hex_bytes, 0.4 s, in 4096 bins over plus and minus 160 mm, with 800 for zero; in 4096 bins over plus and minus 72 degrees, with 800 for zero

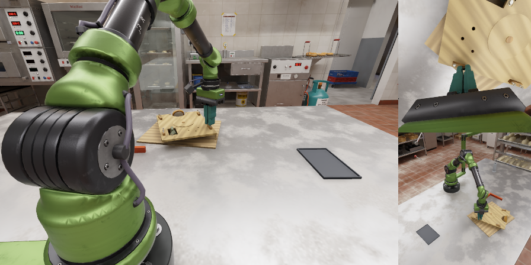R 37 257 648, 0 100 0, -72 0 70, 6. Camera 314, -1 43 90, 100 1 0

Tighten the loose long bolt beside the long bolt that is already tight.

80C7D07FF8017FCBA0ECF
